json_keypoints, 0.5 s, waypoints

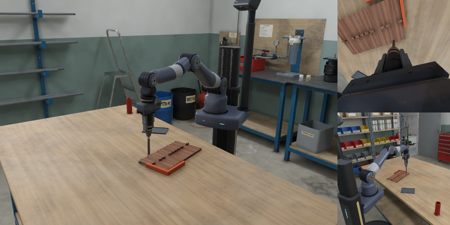R 711 -99 172, 0 -1 -100, 99 -14 0, 35. Base. Camera 1839 624 660, -84 -46 -30, -48 88 0
{"arm": {"points": [711.1, -97.9, 292.1, 683.6, -94.9, 172.1, 738.5, -102.9, 172.2]}, "base": [0.0, 0.0, 0.000]}

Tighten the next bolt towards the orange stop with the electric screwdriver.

{"arm": {"points": [706.7, -104.7, 290.1, 697.5, -103.8, 170.0, 717.9, -106.8, 170.2]}, "base": [0.1, 0.2, 0.000]}
